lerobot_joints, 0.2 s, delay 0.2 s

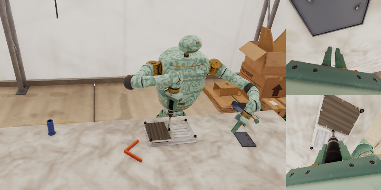R joints 106 44 -74 111 -132 133 74, 483 -192 212, 0 0 -100, -82 -57 0, 34. L joints 72 51 -59 92 -115 93 65, 560 232 56, 3 -46 -89, 86 -44 26, 11. Torso joints 209. Base. Camera 1696 -625 1013, -86 17 -49, 17 98 4
{"right_j1.pos": 106.2, "right_j2.pos": 43.9, "right_j3.pos": -74.4, "right_j4.pos": 110.9, "right_j5.pos": -131.9, "right_j6.pos": 133.5, "right_j7.pos": 74.1, "right_grip.pos": 31, "left_j1.pos": 72.3, "left_j2.pos": 51.0, "left_j3.pos": -59.2, "left_j4.pos": 91.8, "left_j5.pos": -115.5, "left_j6.pos": 93.1, "left_j7.pos": 65.0, "left_grip.pos": 10, "t1.pos": 209.0, "forward.pos": 0.0, "left.pos": 0.0, "turn_left.pos": 0.0}

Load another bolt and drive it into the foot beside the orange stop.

{"right_j1.pos": 106.2, "right_j2.pos": 43.8, "right_j3.pos": -74.4, "right_j4.pos": 110.9, "right_j5.pos": -131.9, "right_j6.pos": 133.5, "right_j7.pos": 74.2, "right_grip.pos": 0, "left_j1.pos": 78.8, "left_j2.pos": 48.4, "left_j3.pos": -63.9, "left_j4.pos": 85.3, "left_j5.pos": -128.4, "left_j6.pos": 103.9, "left_j7.pos": 95.2, "left_grip.pos": 10, "t1.pos": 209.1, "forward.pos": 0.0, "left.pos": 0.0, "turn_left.pos": 0.0}
